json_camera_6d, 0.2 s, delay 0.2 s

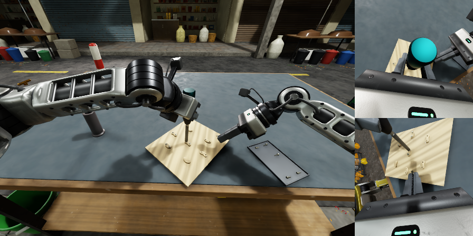R 147 66 440, -71 54 45, 36 -27 89, 2. L 36 -16 415, 44 22 87, 79 37 -49, 35. Base. Camera 377, 0 -80 -60
{"right": {"position": [0.147, 0.066, 0.440], "rotation": [-0.602, -0.798, -0.001, 0.357, -0.270, 0.894], "gripper": 0.002}, "left": {"position": [0.036, -0.016, 0.415], "rotation": [0.430, -0.903, 0.010, 0.790, 0.371, -0.488], "gripper": 0.035}, "base": [0.000, 0.000, 0.000]}

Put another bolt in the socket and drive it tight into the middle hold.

{"right": {"position": [0.102, 0.075, 0.450], "rotation": [-0.582, -0.684, -0.439, 0.068, -0.579, 0.812], "gripper": 0.003}, "left": {"position": [0.036, -0.013, 0.418], "rotation": [0.431, -0.902, 0.016, 0.790, 0.369, -0.490], "gripper": 0.000}, "base": [0.000, 0.000, 0.000]}
